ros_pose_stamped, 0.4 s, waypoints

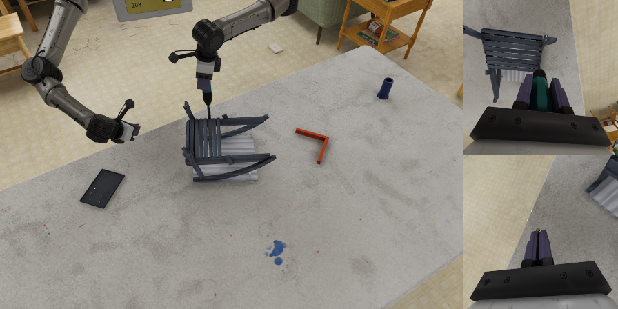R 488 -163 119, -51 51 -69, 71 70 0, 2. L 515 101 301, -5 -16 -99, -97 26 0, 30. Base. Camera 1458 -31 1064, -62 14 -77, 25 97 -2
right_pose: {position: {x: 0.4882, y: -0.1627, z: 0.1187}, orientation: {x: -0.354, y: -0.849, z: -0.151, w: 0.363}}
right_gripper: {position: 0.0019}
left_pose: {position: {x: 0.5151, y: 0.1008, z: 0.3006}, orientation: {x: 0.607, y: -0.791, z: 0.048, w: 0.066}}
left_gripper: {position: 0.0299}
base: {forward: 0.0000, left: 0.0000, turn_left: 0.000}

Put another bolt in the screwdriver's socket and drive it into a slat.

right_pose: {position: {x: 0.4893, y: -0.1614, z: 0.1185}, orientation: {x: -0.350, y: -0.850, z: -0.151, w: 0.365}}
right_gripper: {position: 0.0037}
left_pose: {position: {x: 0.5150, y: 0.1009, z: 0.3000}, orientation: {x: 0.607, y: -0.791, z: 0.048, w: 0.064}}
left_gripper: {position: 0.0002}
